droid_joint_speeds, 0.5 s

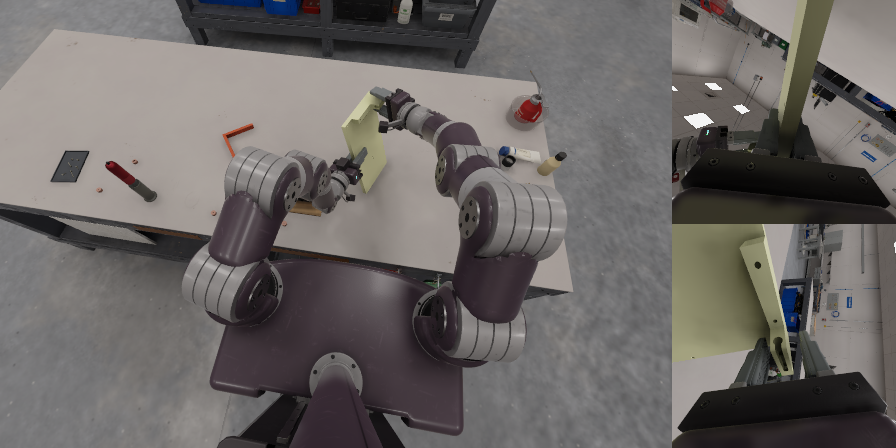R joints -4 44 68 17 109 40 -46, 693 -5 301, 68 67 -31, 13 30 94, 44. L joints -14 66 62 42 -9 -78 21, 597 23 166, 92 -38 -2, 35 87 -34, 18. Torso joints 827. Base. Camera 3 9 919, 39 6 -92, 16 -99 0

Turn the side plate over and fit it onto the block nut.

[0.18, -0.57, 0.48, 0.22, -0.04, 0.17, -0.11, 0.53, 0.00, 0.00, 0.00, 0.00, 0.00, 0.00, 0.00, 1.00, 0.000, 0.000, 0.000, 0.000]
